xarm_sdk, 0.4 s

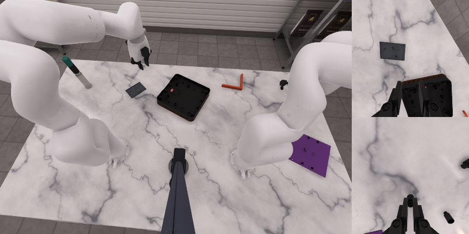R 416 -617 58, 0 0 -100, 70 -71 0, 10. L 500 232 202, 0 0 -100, 77 -64 0, 32. Camera -98 5 787, 44 4 -90, 8 -100 0
right.set_servo_cartesian([416.4, -617.1, 58.0, 179.8, -0.1, 44.8])
right.set_gripper_position(91)
left.set_servo_cartesian([500.1, 231.7, 202.2, 179.9, 0.1, 50.3])
left.set_gripper_position(309)

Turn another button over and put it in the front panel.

right.set_servo_cartesian([417.8, -597.0, 108.5, 182.1, -2.3, 44.8])
right.set_gripper_position(0)
left.set_servo_cartesian([496.6, 225.8, 202.1, 177.0, 3.0, 48.5])
